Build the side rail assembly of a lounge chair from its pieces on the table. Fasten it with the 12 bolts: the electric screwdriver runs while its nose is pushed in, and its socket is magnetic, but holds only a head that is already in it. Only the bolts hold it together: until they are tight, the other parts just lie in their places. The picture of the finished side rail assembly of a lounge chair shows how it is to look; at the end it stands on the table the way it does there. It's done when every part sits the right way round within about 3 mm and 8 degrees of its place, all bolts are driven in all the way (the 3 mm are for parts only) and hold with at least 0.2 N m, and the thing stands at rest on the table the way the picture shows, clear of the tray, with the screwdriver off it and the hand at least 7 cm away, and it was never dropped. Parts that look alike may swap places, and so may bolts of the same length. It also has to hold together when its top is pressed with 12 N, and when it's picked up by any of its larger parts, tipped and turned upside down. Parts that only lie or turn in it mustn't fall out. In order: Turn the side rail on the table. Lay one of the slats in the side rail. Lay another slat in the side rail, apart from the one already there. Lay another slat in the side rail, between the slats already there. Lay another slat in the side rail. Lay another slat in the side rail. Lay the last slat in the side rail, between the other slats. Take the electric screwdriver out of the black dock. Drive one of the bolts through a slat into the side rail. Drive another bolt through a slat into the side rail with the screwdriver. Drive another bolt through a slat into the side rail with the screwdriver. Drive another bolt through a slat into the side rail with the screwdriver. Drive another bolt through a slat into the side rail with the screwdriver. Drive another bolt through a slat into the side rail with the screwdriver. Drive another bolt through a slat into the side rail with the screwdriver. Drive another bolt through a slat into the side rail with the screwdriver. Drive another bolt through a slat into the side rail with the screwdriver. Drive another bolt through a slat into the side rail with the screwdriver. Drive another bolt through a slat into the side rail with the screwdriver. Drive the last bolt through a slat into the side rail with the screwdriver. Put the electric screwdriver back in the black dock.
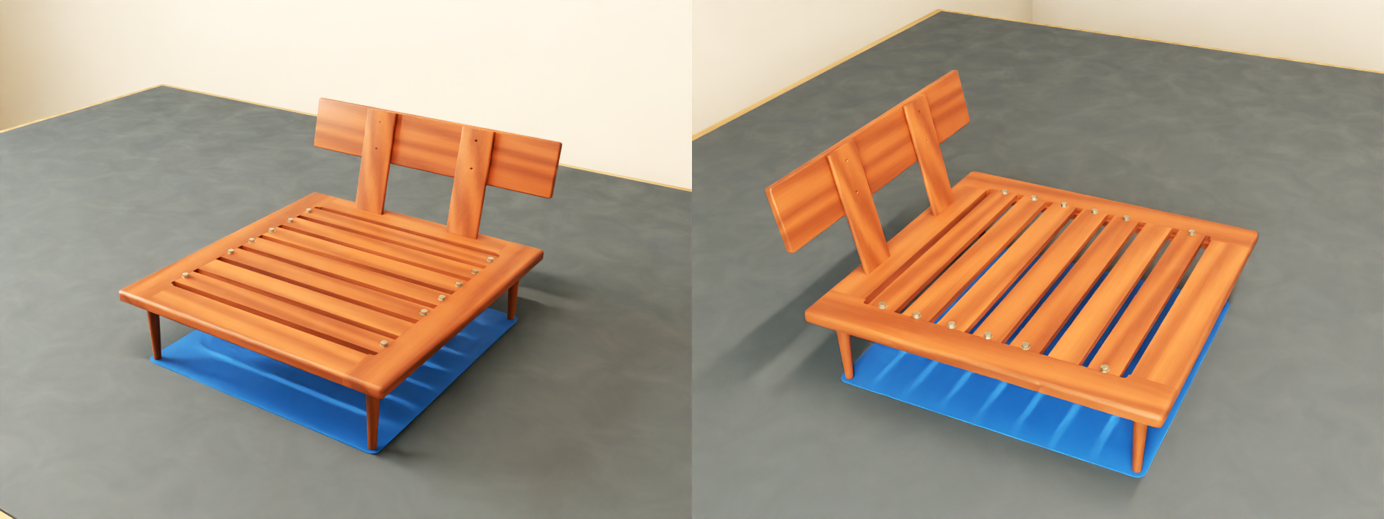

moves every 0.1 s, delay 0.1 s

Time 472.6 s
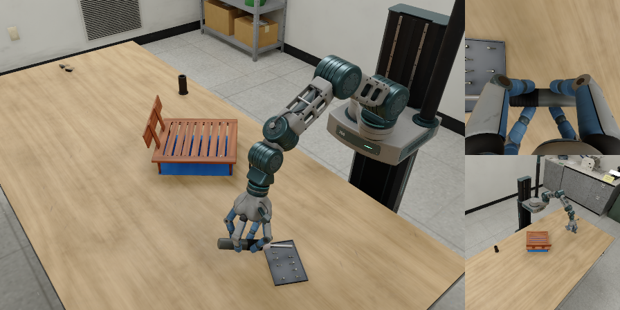C537 R504727450479593471416497554042t500469656i530500657m500530657r470500656e566628505

R493471533502506512500t501520491i459507475m510458472r530508484e528477513
R490471541503507515500t501520491i459507475m510458472r530508484
R488472547503508517500t501520491i459507475m510458472r530508484
R487473550503508519500t501520491i459507475m510458472r530508484
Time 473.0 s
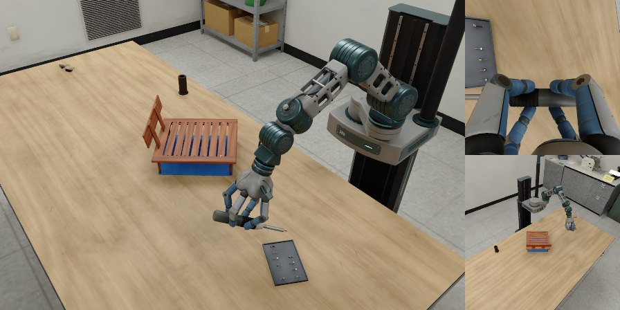C537 R499714467456587477424478561042t500469656i530500657m500530657r470500656e579616512

R486474551503509519500t501520491i459507475m510458472r530508484
R486474550503509519500t501520491i459507475m510458472r530508484
R485475549504509518500t501520491i459507475m510458472r530508484
R486475549504508518500t501520491i459507475m510458472r530508484
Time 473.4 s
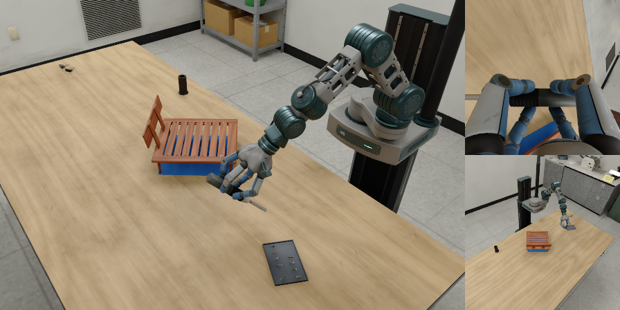C537 R493703488432572487441457568042t500469656i530500657m500530657r470500656e588610518

R486476548503508519500t501520491i459507475m510458472r530508484
R484477548503509519500t501520491i459507475m510458472r530508484
R484477548503509518500t501520491i459507475m510458472r530508484
R484477549503509518500t501520491i459507475m510458472r530508484
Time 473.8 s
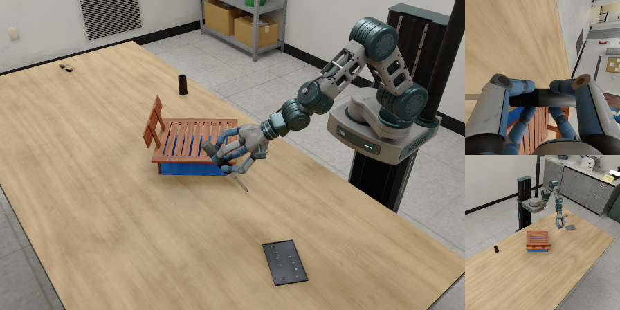C537 R486693509414552499463441572042t500469656i530500657m500530657r470500656e591608522

R484477550503509519500t501520491i459507475m510458472r530508484e496507508
R483478550503509519500t501520491i459507475m510458472r530508484
R483478549503508519500t501520491i459507475m510458472r530508484
R484479548503508519500t501520491i459507475m510458472r530508484
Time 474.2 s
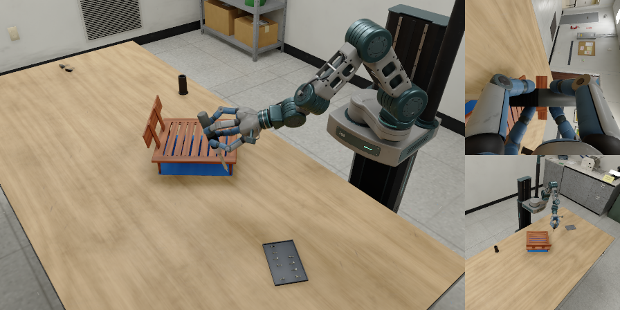C537 R480684527405530511487432572041t500469656i530500657m500530657r470500656e588611525

R485487545503508517500t501520491i459507475m510458472r530508484
R486496540502507516500t501520491i459507475m510458472r530508484
R489505530502506512500t501520491i459507475m510458472r530508484
R494512519502504508500t501520491i459507475m510458472r530508484
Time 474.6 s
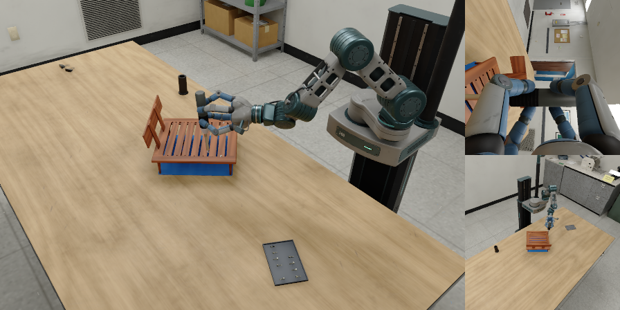C537 R473680547403505522512429569041t500469656i530500657m500530657r470500656e577621528

R498514507501502505500t501520491i459507475m510458472r530508484
R500513501t501520491i459507475m510458472r530508484
R500508499t501520491i459507475m510458472r530508484
Rt501520491i459507475m510458472r530508484
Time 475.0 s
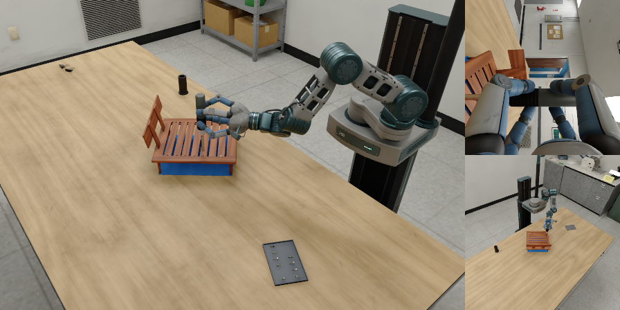C537 R472685549403500524516429568041t500469656i530500657m500530657r470500656e573629527

Rt501520491i459507475m510458472r530508484
Rt501520491i459507475m510458472r530508484
Rt501520491i459507475m510458472r530508484
Rt501520491i459507474m510458472r530508484
Rt501520491i459507475m510458472r530508485
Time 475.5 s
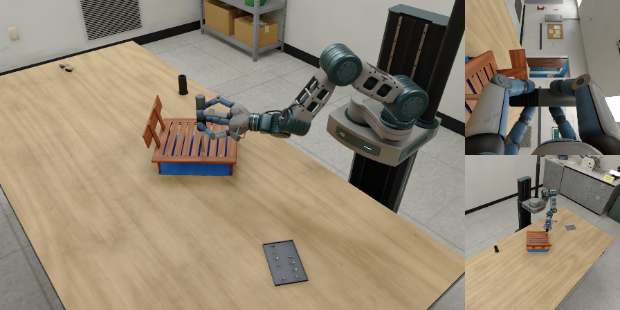C537 R472685549403500524516429568041t500469656i530500657m500530657r470500656e573629526

Rt501520491i459507475m510458472r530508485
Rt501520491i459507475m510458472r530508485
Rt501520491i459507474m510458472r530508484
Rt501520491i459507474m510458472r530508484
Rt501520491i459507475m510458472r530508485
Rt501520491i459507475m510458472r530508485
Rt501520491i459507475m510458472r530508485
Rt501520491i459507475m510458472r530508485
Rt501520491i459507475m510458472r530508485
Rt501520491i459507475m510458472r530508485
Rt501520491i459507475m510458472r530508485
Rt501520491i459507475m510458472r530508485
Rt501520491i459507475m510458472r530508485
Rt501520491i459507475m510458472r530508485
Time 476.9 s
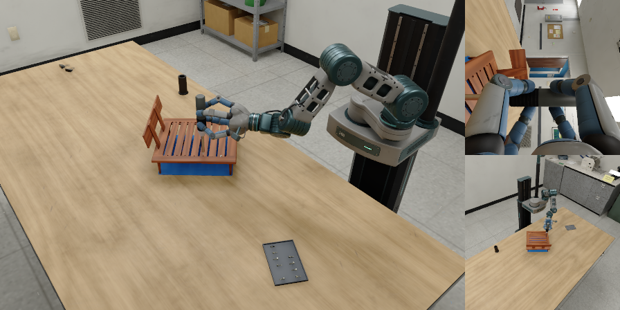C537 R472685549403500524516429568041t500469656i530500657m500530657r470500656e573629526

Rt501520491i459507475m510458472r530508485
Rt501520491i459507475m510458472r530508485
Rt501520491i459507475m510458472r530508485
Rt501520491i459507475m510458472r530508485
Rt501520491i459507475m510458472r530508485
Rt501520491i459507475m510458472r530508485
Rt501520491i459507475m510458472r530508485
R500500499t501520491i459507475m510458472r530508485
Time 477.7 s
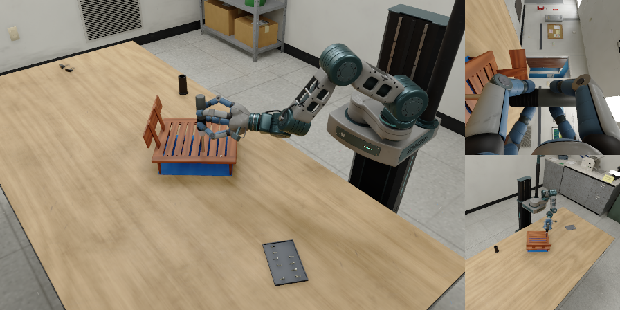C537 R472685549403500524516429568041t500469656i530500657m500530657r470500656e573629526

Rt501520491i459507475m510458472r530508485
R500500499t501520491i459507475m510458472r530508485
R500501499t501520491i459508475m510458472r530508485
Rt501520491i459508475m510458472r530508485
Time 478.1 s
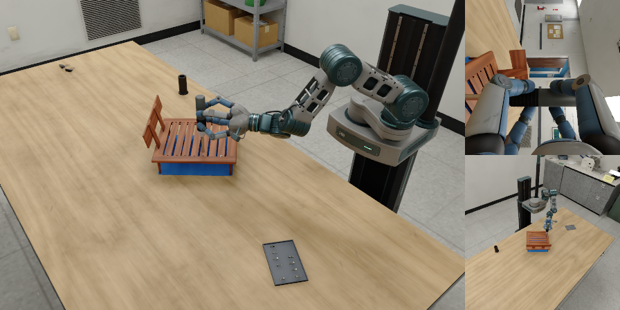C537 R472685548403500524516429568041t500469656i530500657m500530657r470500656e573629526

Rt501520491i459508475m510458472r530508485
R500500499t501520491i459508475m510458472r530508485
Rt501520491i459508475m510458472r530508485
R500501499t501520491i459508475m510458472r530508485
R500501500t501520491i459508475m510458472r530508485
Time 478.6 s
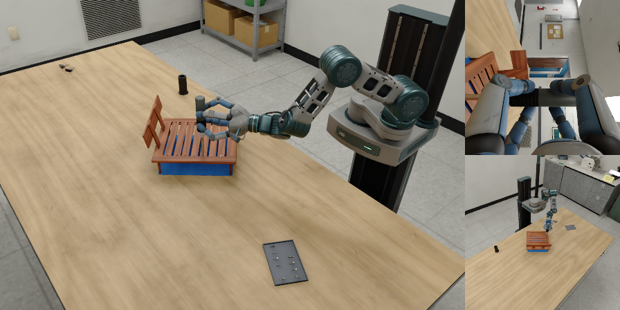C537 R472686548403500524517429568041t500469656i530500657m500530657r470500656e573630526

R500501501t501520491i459508475m510458472r530508485
R500501501t501520491i459508475m510458472r530508485
R500502500t501520491i459508475m510458472r530508485
Rt501520491i459508475m510458472r530508485
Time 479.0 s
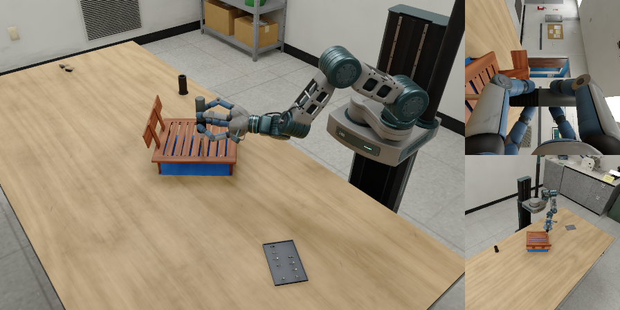C537 R472687548403500524516429568041t500469656i530500657m500530657r470500656e572631526

R500501500t501520491i459508475m510458472r530508485
R500501500t501520491i459508475m510458472r530508485
R501501500t501520491i459508475m510458472r530508485
R502500500t501520491i459508475m510458472r530508485
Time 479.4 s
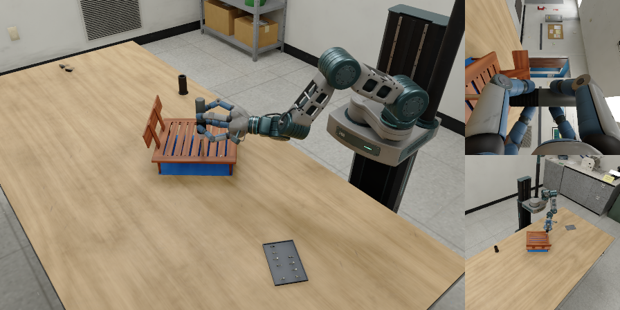C537 R472688548403500524516429568041t500469656i530500657m500530657r470500656e572632526

R501500501t501520491i459508475m510458472r530508485
R498500502t501520491i459508475m510458472r530508485
R498500501t501520491i459508475m510458473r530509485
R500500498t501520491i459508474m510458472r530509485
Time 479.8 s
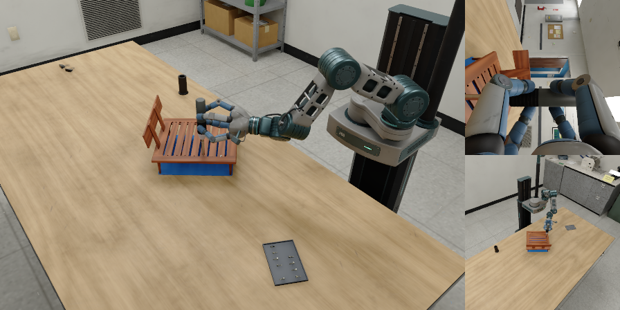C537 R472688548403500524516429568041t500469656i530500657m500530657r470500656e572632526

R502500499t501520491i459508474m510458472r530509485
R501500503t501520491i459508475m510458472r530509485
R499500503t501520491i459508475m510458472r530509485
R498500500t501520491i459508475m510458473r529509485
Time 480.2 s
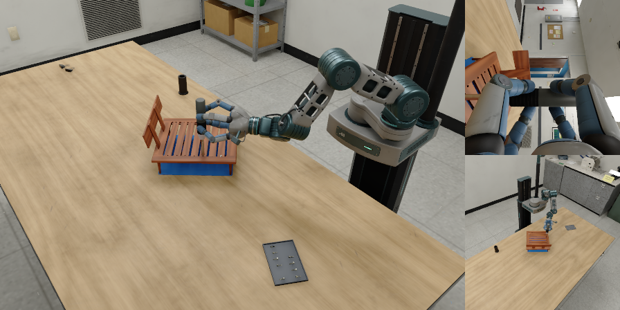C537 R472688548403500524517429568042t500469656i530500657m500530657r470500656e572632526

Rt501520491i459508474m510458472r529509485
R501500499t501520491i459508474m510458472r530509485
Rt501520491i459508474m510458472r530509485
Rt501520491i459508474m510458472r529509485
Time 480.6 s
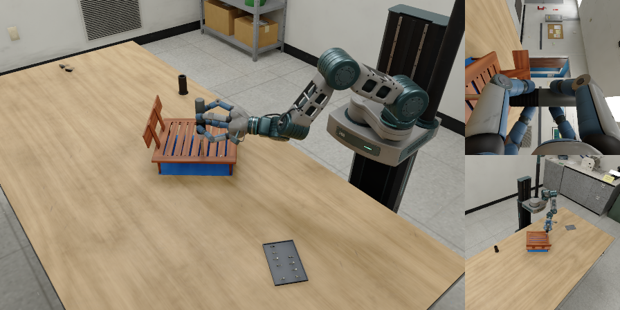C537 R472688548403500524517429568041t500469656i530500657m500530657r470500656e572632526

Rt501520491i459508475m510458473r529509485
Rt501520491i459508474m510458472r529509485
Rt501520491i459508474m510458472r529509485
Rt501520491i459508474m510458472r529509485
Rt501520491i459508474m510458472r529509485
Rt501520491i459508474m510458472r529509485
Rt501520491i459508474m510458472r529509485
Rt501520491i459508474m510458472r529509485
Rt501520491i459508474m510458472r529509485
Rt501520491i459508474m510458472r529509485
Rt501520491i459508474m510458472r529509485
Rt501520491i459508474m510458472r529509485
Rt501520491i459508474m510458472r529509485
Rt501520491i459508474m510458472r529509485
Rt501520491i459508474m510458472r529509485
Rt501520491i459508474m510458472r529509485
Rt501520491i459508474m510458472r529509485
Rt501520491i459508474m510458472r529509485
Rt501520491i459508474m510458472r529509485
Rt501520491i459508474m510458472r529509485
Rt501520491i459508474m510458472r529509485
Rt501520491i459508474m510458472r529509485
Rt501520491i459508474m510458472r529509485
Rt501520491i459508474m510458472r529509485
Rt501520491i459508474m510458472r529509485
Rt501520491i459508474m510458472r529509485
Rt501520491i459508474m510458472r529509485
Rt501520491i459508474m510458472r529509485
Rt501520491i459508474m510458472r529509485
R501498500t501520491i459508474m510458472r529509485
R502498501t501520491i459508474m510458472r529509485
R501499502t501520491i459508474m510458472r529509485
R500500501t501520491i459508474m510458472r529509485
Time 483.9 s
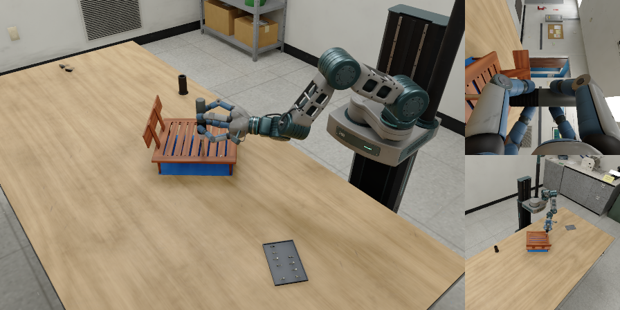C537 R473688548403500524516429568041t500469656i530500657m500530657r470500656e572632526

R499500498t501520491i459508474m510458472r529509485
R501499498t501520491i459508474m510458472r529509485
R502499500t501520491i459508474m510458472r529509485
R501499502t501520491i459508474m510458472r529509485
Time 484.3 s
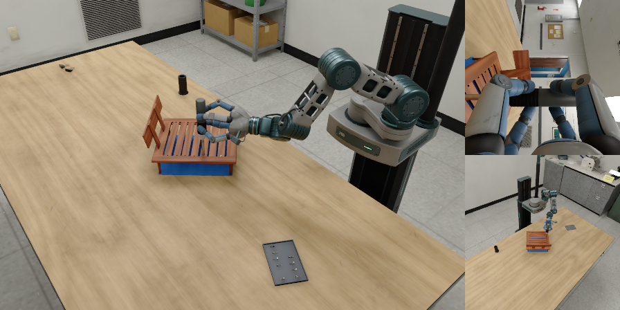C537 R473688548403500524516429568041t500469656i530500657m500530657r470500656e572632526

R498500501t501520491i459508474m510458472r529509485
R498500500t501520491i459508474m510458472r529509485
R501500498t501520491i459508474m510458472r529509485
R503500498t501520491i459508474m510458472r529509485
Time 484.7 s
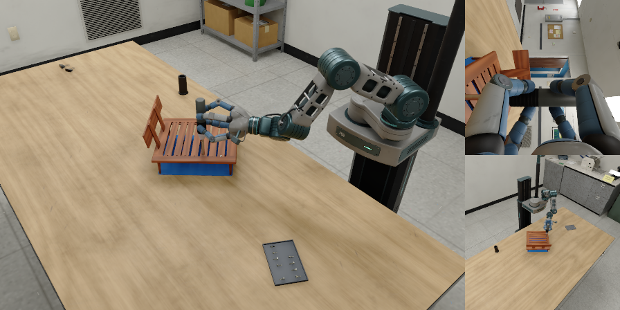C537 R472688548403500524517429568041t500469656i530500657m500530657r470500656e572632526

R501501500t501520491i459508474m510458472r529509485
Rt501520491i459508474m510458472r529509485
Rt501520491i459508474m510458472r529509485
Rt501520491i459508474m510458472r529509485
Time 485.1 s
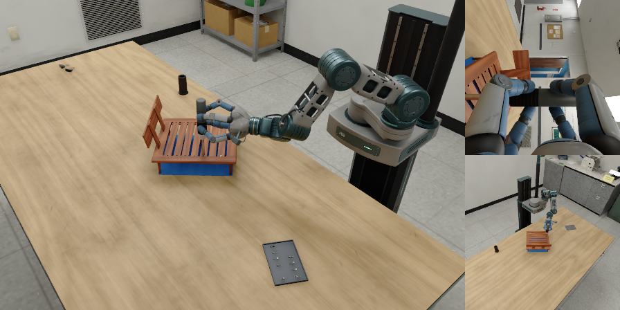C537 R473688548403500524517429568041t500469656i530500657m500530657r470500656e572632525

Rt501520491i459508474m510458472r529509485
Rt501520491i459508474m510458472r529509485
Rt501520491i459508474m510458472r529509485
Rt501520491i459508474m510458472r529509485
Rt501520491i459508474m510458472r529509485
Rt501520491i459508474m510458472r529509485
Rt501520491i459508474m510458472r529509485
Rt501520491i459508474m510458472r529509485
Rt501520491i459508474m510458472r529509485
Rt501520491i459508474m510458472r529509485
Rt501520491i459508474m510458472r529509485
Rt501520491i459508474m510458472r529509485
Rt501520491i459508474m510458472r529509485
Rt501520491i459508474m510458472r529509485
Rt501520491i459508474m510458472r529509485
Rt501520491i459508474m510458472r529509485
Rt501520491i459508474m510458472r529509485
Rt501520491i459508474m510458472r529509485
Rt501520491i459508474m510458472r529509485
Rt501520491i459508474m510458472r529509485
Rt501520491i459508474m510458472r529509485
Rt501520491i459508474m510458472r529509485
Rt501520491i459508474m510458472r529509485
Rt501520491i459508474m510458472r529509485
Rt501520491i459508474m510458472r529509485
Rt501520491i459508474m510458472r529509485
Rt501520491i459508474m510458472r529509485
Rt501520491i459508474m510458472r529509485
R500502500t501520491i459508474m510458472r529509485
Rt501520491i459508474m510458472r529509485
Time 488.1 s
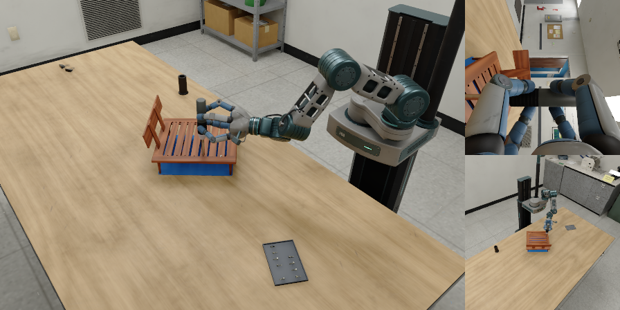C537 R473688548403500524517429568041t500469656i530500657m500530657r470500656e572632525

R500503500t501520491i459508474m510458472r529509485
Rt501520491i459508474m510458472r529509485
R500503500t501520491i459508474m510458472r529509485
Rt501520491i459508474m510458472r529509485
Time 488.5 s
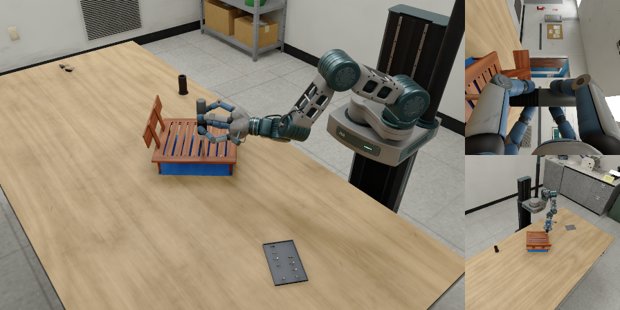C537 R473689548403500524517429568041t500469656i530500657m500530657r470500656e572633525

R500503500t501520491i459508474m510458472r529509485
R500504500t501520491i459508474m510458472r529509485
Rt501520491i459508474m510458472r529509485
Rt501520491i459508474m510458472r529509485
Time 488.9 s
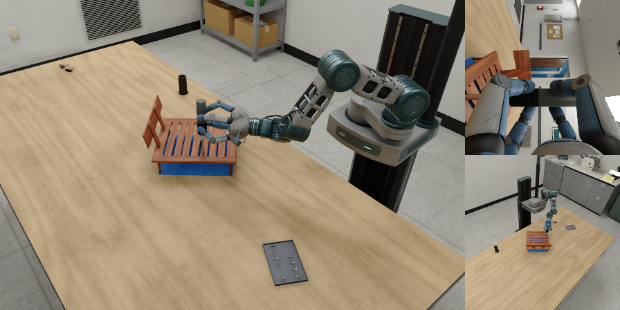C537 R473689548403500524517429568041t500469656i530500657m500530657r470500656e572633525

Rt501519491i459508474m510458472r529509485
R500504500t501519491i459508474m510458472r529509485
Rt501519491i459508474m510458472r529509485
Rt501519491i459508474m510458472r529509485
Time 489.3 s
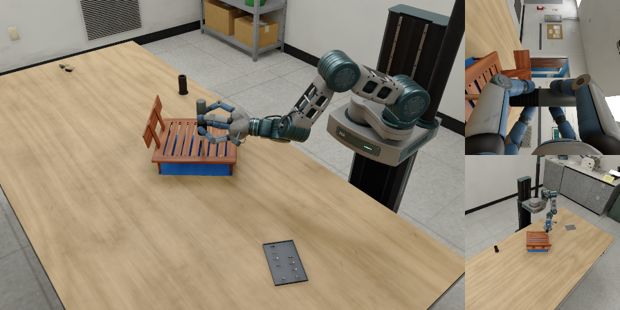C537 R473689548403500524517429568041t500469656i530500657m500530657r470500656e572634525

Rt501519491i459508474m510458472r529510485
R500504500t501519491i459508474m510458472r529510485
Rt501519492i459508475m510458473r529510486
Rt501519492i459508475m510458473r529510486
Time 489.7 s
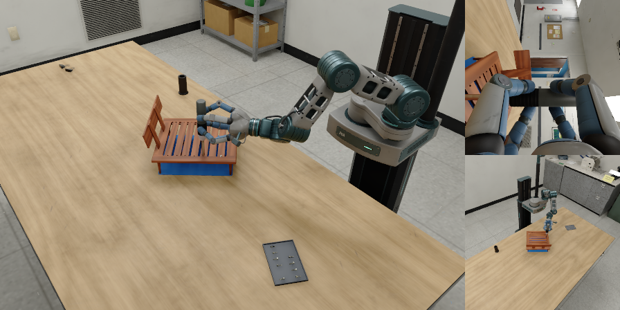C537 R473689548403499524517429568041t500469656i530500657m500530657r470500656e572634525

R501504500t501519491i459508474m510458472r529510485
Rt501519491i459508474m510458472r529510485
Rt501519491i459508474m510458472r529510485
Rt501519492i459508475m510458473r529510486
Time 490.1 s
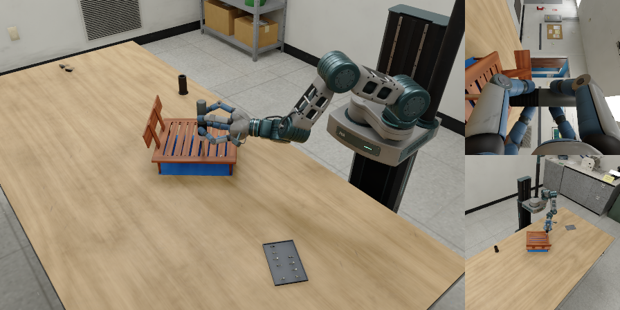C537 R473690548403499524517429568041t500469656i530500657m500530657r470500656e572634525

Rt501519492i459508475m510458473r529510486
Rt501519491i459508474m510458472r529510485
R500504500t501519491i459508474m510458472r529510485
Rt501519491i459508474m510458472r529510485
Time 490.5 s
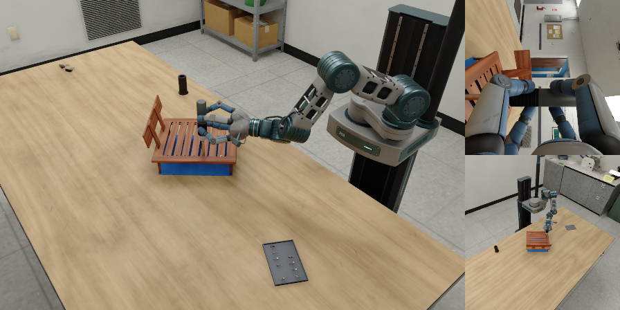C537 R473690548403499524517429568041t500469656i530500657m500530657r470500656e572634525

Rt501519492i459509475m510458473r529510486
Rt501519492i459509475m510458473r529510486
Rt501519491i459509474m510458472r529510485
Rt501519491i459509474m510458472r529510485
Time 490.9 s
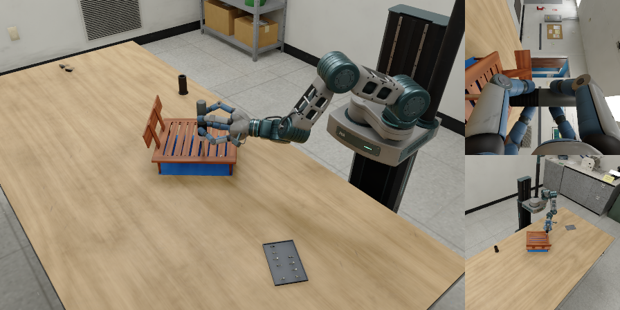C537 R473690548403499524517429568042t500469656i530500657m500530657r470500656e571634525

Rt501519491i459509474m510458472r529510485
R500504499t501519491i459509474m510458472r529510485
Rt501519492i459509475m510458473r529510486
Rt501519492i459509475m510458473r529510486
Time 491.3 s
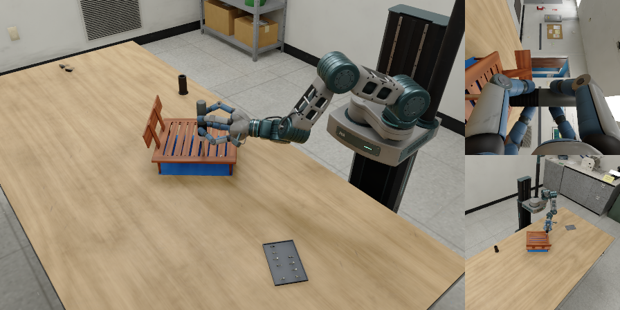C537 R473690548403499524517429568041t500469656i530500657m500530657r470500656e571634525

R500503500t501519491i459509474m510458472r529510485
Rt501519491i459509474m510458472r529510485
Rt501519492i459509475m510458472r530510485
Rt501519492i459509475m510458472r529510485
